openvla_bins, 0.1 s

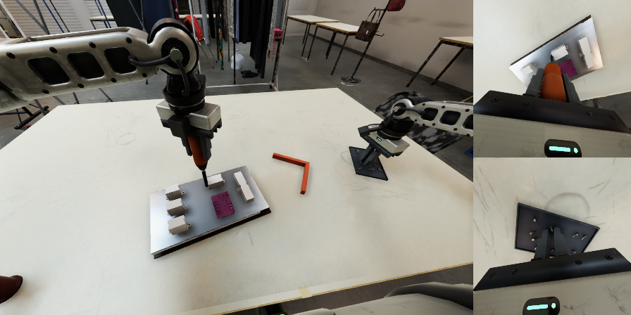R 474 11 581, 0 69 72, -22 -70 67, 9. L -90 -13 376, -1 69 72, 94 26 -24, 34. Base. Head -8 46. Camera 441, 0 -69 -72

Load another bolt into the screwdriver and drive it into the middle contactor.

128 129 128 128 128 128 1 128 128 128 128 128 128 0 128 128 128 128 128
